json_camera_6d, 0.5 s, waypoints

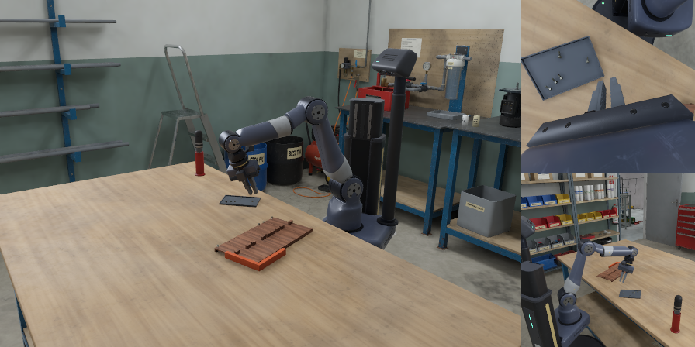R -30 64 1754, 35 79 50, 92 -19 -33, 11. Base. Camera 660, 0 -95 -30
{"arm": {"position": [-0.030, 0.064, 1.754], "rotation": [0.169, -0.578, 0.799, 0.923, -0.192, -0.334], "gripper": 0.011}, "base": [0.000, 0.000, 0.000]}

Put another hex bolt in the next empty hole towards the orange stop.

{"arm": {"position": [-0.034, 0.050, 1.808], "rotation": [0.459, -0.709, 0.536, 0.842, 0.154, -0.517], "gripper": 0.011}, "base": [0.000, 0.000, 0.000]}
